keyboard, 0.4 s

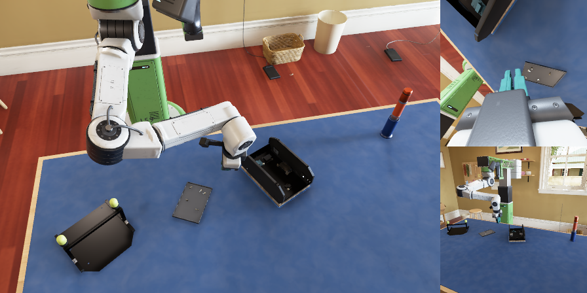R 18 925 726, -15 95 28, 1 28 -96, 9. Base. Camera 1819, 0 75 66, 100 0 0

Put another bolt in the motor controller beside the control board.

> a64 f7 s31 i7 e17 j18
